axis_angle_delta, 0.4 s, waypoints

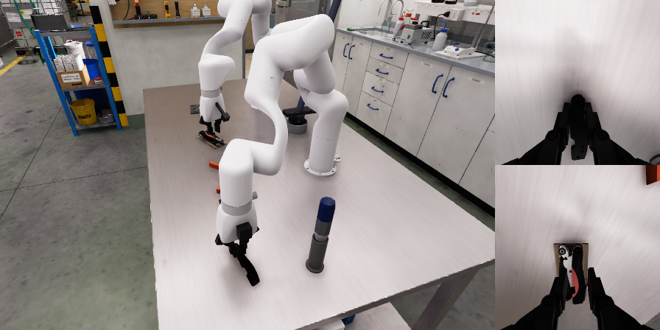R 416 26 88, -1 0 -100, 92 38 -1, 28. L 485 622 25, 0 0 -100, -99 -11 0, 20. Camera 621 1123 645, -26 -79 -56, -95 31 0

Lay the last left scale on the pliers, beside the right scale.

right rotation: 0.10 -0.96 -0.25 0.1
left position: -0.1 -0.1 0.3; rotation: 0.97 0.12 -0.22 0.1; gripper: 0.0
